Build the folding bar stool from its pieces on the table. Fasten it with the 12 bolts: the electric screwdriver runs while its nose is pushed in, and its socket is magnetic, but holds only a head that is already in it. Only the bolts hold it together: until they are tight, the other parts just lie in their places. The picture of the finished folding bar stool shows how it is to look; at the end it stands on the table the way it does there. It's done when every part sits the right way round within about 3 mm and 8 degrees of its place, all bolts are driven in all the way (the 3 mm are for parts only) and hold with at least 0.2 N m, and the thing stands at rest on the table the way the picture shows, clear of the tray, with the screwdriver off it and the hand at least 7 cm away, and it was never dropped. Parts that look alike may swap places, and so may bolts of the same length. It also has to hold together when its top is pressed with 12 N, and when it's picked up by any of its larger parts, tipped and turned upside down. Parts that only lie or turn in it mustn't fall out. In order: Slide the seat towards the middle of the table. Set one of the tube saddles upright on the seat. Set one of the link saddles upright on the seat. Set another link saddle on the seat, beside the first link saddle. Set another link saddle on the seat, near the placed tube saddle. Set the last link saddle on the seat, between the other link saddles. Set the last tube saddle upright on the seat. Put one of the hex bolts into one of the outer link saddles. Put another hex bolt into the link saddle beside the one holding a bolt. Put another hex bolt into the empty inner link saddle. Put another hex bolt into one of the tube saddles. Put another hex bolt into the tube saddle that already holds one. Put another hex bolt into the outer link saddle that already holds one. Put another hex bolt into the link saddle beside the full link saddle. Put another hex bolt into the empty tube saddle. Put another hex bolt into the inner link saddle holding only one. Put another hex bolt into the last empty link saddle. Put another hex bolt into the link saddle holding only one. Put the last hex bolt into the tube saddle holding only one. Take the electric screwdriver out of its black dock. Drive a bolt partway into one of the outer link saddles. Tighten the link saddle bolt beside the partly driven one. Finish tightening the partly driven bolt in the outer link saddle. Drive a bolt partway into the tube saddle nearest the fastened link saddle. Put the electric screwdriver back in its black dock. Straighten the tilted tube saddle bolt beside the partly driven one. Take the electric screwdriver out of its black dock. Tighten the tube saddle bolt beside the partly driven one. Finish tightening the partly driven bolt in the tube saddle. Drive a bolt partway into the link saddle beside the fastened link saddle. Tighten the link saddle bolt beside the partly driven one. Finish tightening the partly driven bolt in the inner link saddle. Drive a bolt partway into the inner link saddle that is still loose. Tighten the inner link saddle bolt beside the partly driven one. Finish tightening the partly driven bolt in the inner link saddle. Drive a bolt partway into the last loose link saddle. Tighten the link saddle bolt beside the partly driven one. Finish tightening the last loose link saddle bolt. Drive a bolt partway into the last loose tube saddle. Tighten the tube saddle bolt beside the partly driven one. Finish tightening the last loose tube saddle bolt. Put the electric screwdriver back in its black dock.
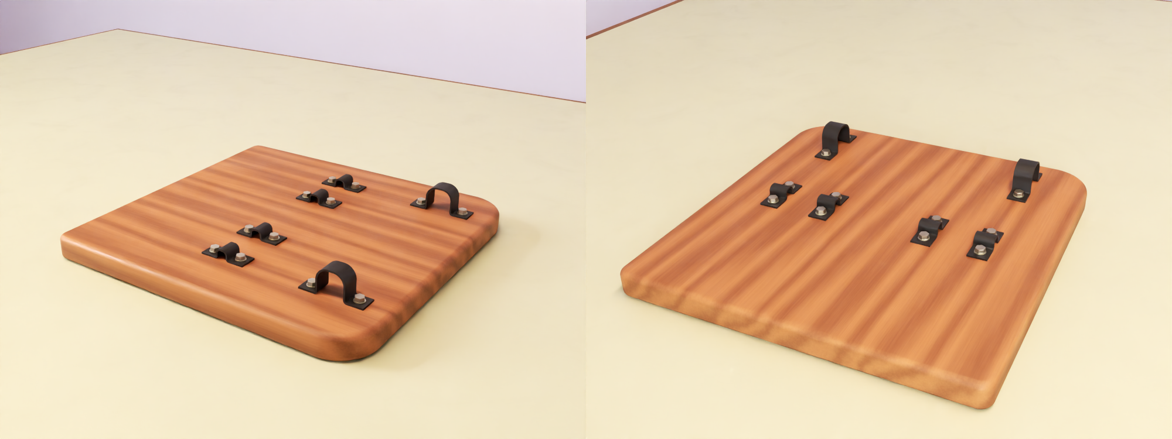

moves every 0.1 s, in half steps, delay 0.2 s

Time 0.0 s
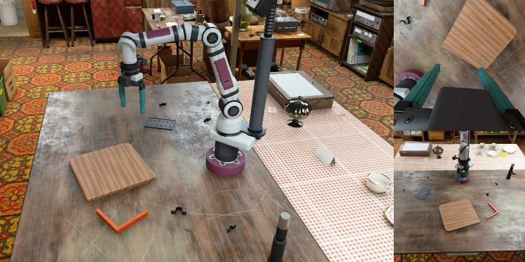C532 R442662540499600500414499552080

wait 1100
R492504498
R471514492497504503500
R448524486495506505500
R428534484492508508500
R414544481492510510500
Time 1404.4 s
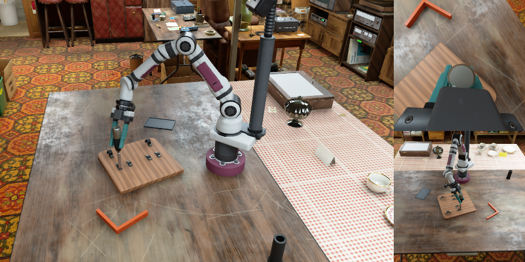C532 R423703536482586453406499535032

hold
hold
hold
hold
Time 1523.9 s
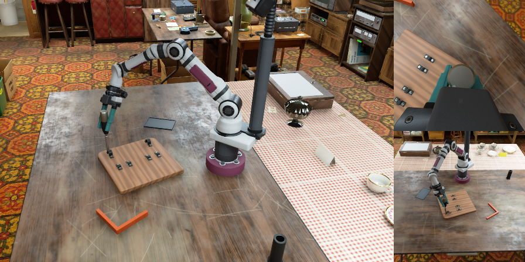C532 R405701565474586457415500552032

hold
hold
R500500500498500500500
hold
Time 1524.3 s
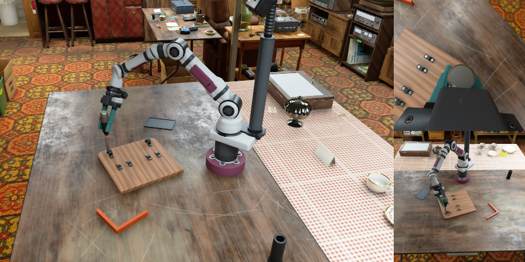C532 R405701565473587457415499552032

hold
hold
R502500498
R500506500
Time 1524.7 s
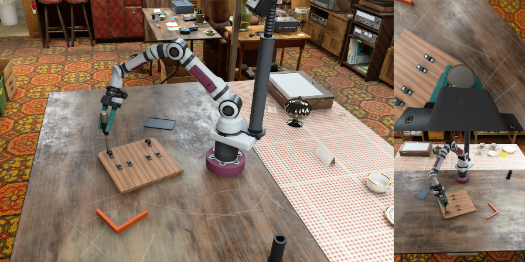C532 R405701565473586457415499552032

R500508500
hold
hold
hold
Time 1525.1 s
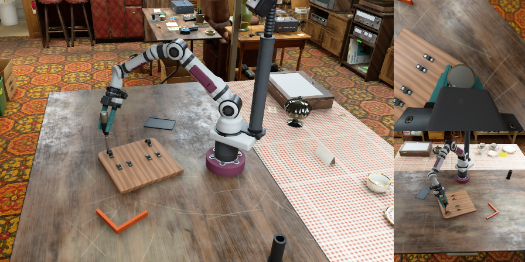C532 R405702565473586458415499552032

hold
hold
hold
hold
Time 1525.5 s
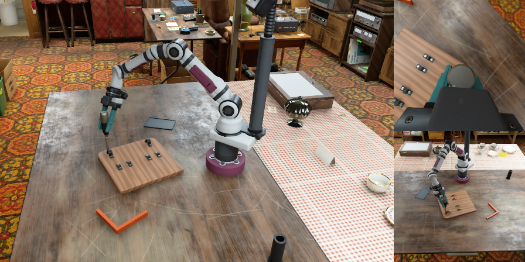C532 R405702565473586457415499552032

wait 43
R500504500
hold
hold
hold
hold
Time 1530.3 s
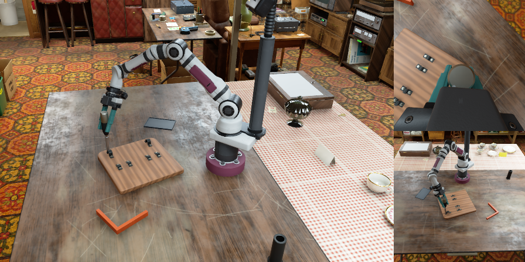C532 R405702565473586457415500552032

hold
hold
hold
R500506498
R500510500
R500512500
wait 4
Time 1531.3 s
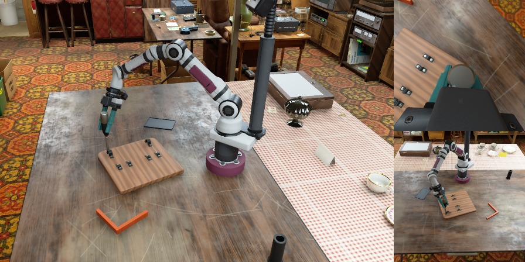C532 R405703565473586457415500552032

hold
hold
hold
hold
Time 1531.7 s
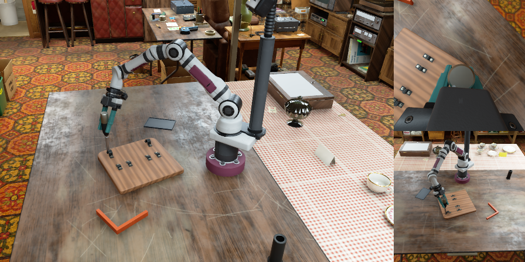C532 R405703565473586457415500552032

hold
hold
hold
hold
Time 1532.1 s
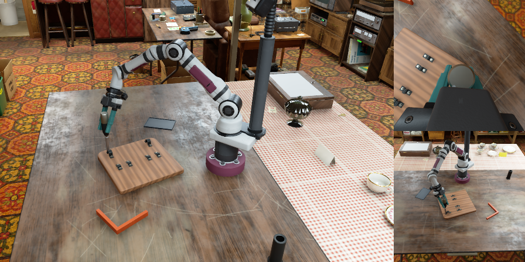C532 R405703565473586457415500552032

hold
hold
hold
hold
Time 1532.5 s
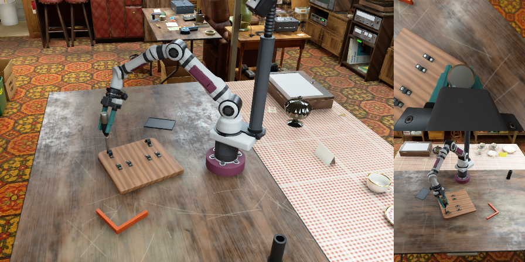C532 R405703565473586457415500552032

hold
hold
hold
R500506498
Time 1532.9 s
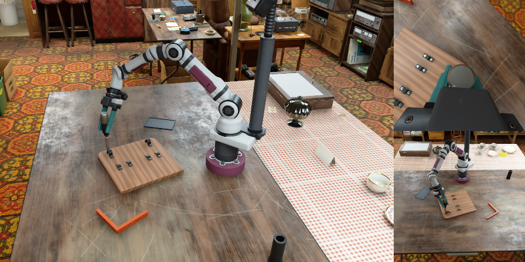C532 R405703565473586457415500552032

hold
R500506500
R500506500
R500508500
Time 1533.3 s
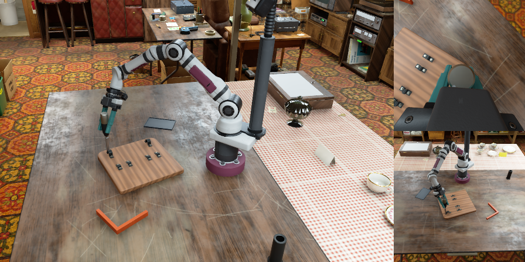C532 R405703565473586457415500552032

hold
hold
hold
R500508500
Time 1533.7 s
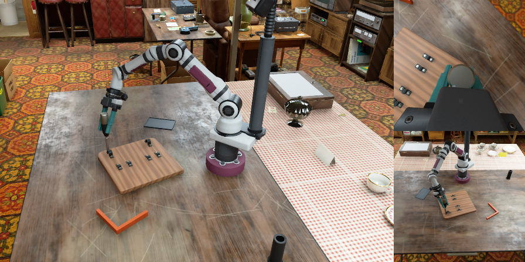C532 R405703565474586457414500552032

hold
R500506498
hold
hold
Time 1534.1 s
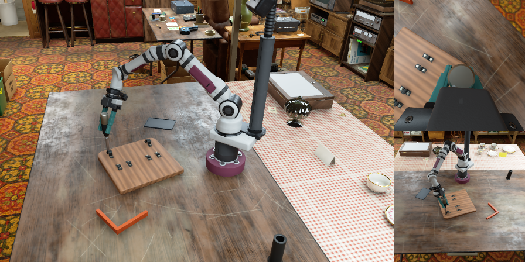C532 R405704565474586457415500552032

hold
hold
hold
hold
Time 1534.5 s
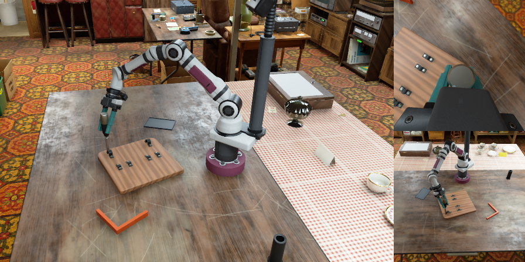C532 R405703565473586457415500552032

hold
hold
hold
hold
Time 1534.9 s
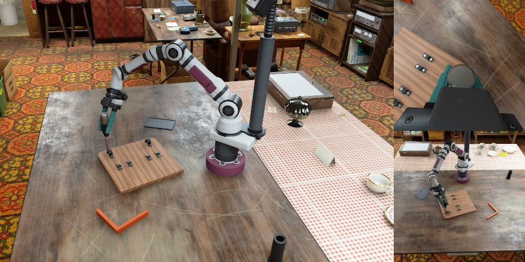C532 R405703565473586457415500552032

hold
hold
R500500500
R502486500
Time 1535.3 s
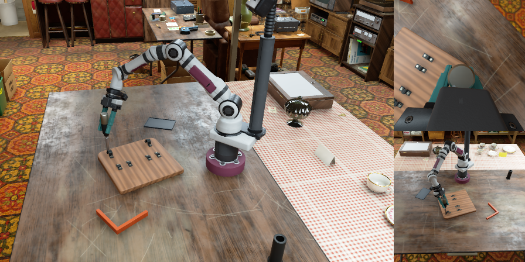C532 R405703565473586457415500552032

R502474500
R500464500
R504466491
R514472474
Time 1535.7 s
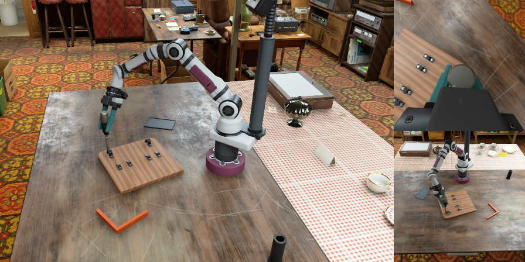C532 R405701565473586457415500552032

R523480462
R525492462
R521500470
hold
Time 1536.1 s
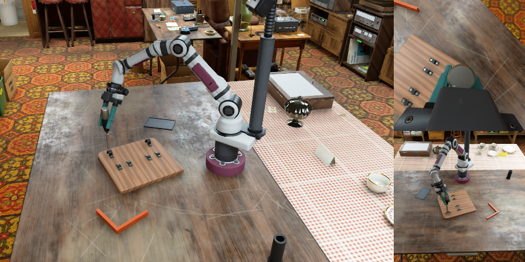C532 R407695560473586457415500552032

hold
hold
hold
hold
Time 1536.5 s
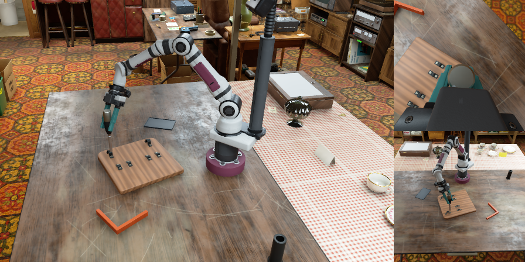C532 R410695557474586457415500552032

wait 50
R500504498
R500512498
R500518498
R500520498
R500516498
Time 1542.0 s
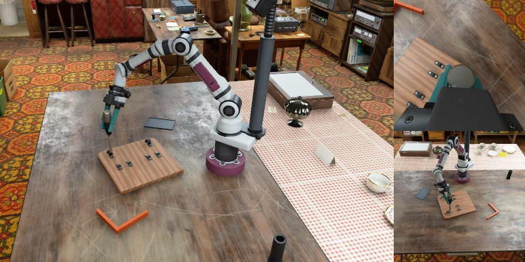C532 R410697556474586457415500552032

R502512498
R502508498
hold
hold
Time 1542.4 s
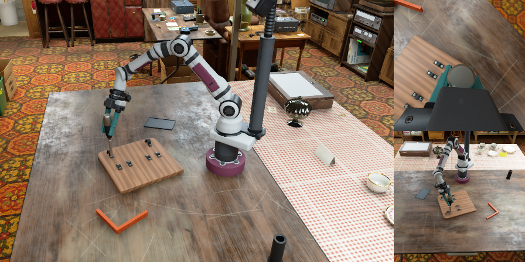C532 R410700556474586457415500552032

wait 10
R497498503
R497500505
hold
R500498502
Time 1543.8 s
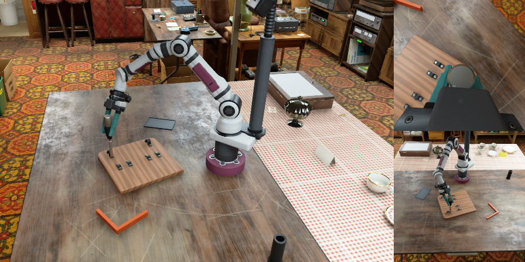C532 R410701556474586457415500552032

hold
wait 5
R500502500
R500506500
R500510500
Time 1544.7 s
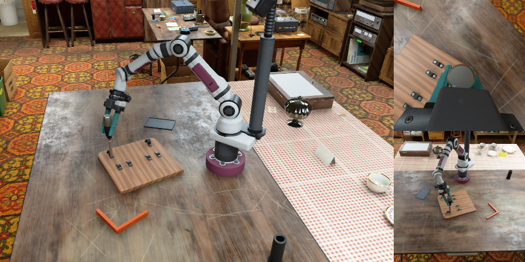C532 R410701557474586457415500552032

R500510500
R500508500
R500510500
hold
